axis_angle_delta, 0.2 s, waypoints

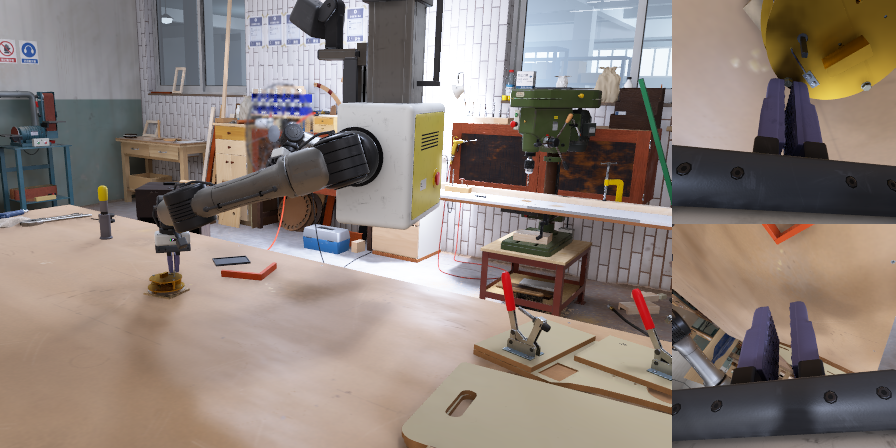R 490 -324 266, -7 59 -80, -34 -77 -54, 14. L 628 63 60, 0 0 -100, 73 68 0, 5. Base. Camera -440 1363 557, 39 -90 -22, -92 -40 1

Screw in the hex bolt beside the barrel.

right position: 0.0 0.1 0.0
left position: -0.6 -0.2 -0.1; rotation: 0.00 0.00 -1.00 27.3; gripper: 0.6
base: 0.0 0.0 0.0
